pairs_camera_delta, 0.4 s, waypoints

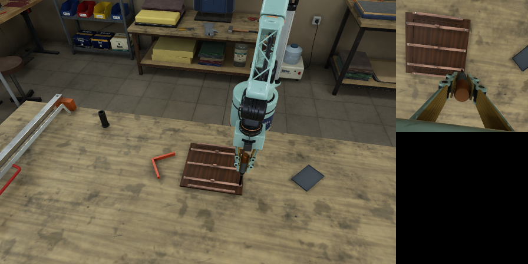R 207 156 1202, 1 72 70, 98 13 -14, 30. Base. Camera 1120, 0 -71 -70

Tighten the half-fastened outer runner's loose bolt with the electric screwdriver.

position x=+0 y=+6 z=+6 rotation rx=-0.1 ry=-0.1 rz=+0.1 grip=-29
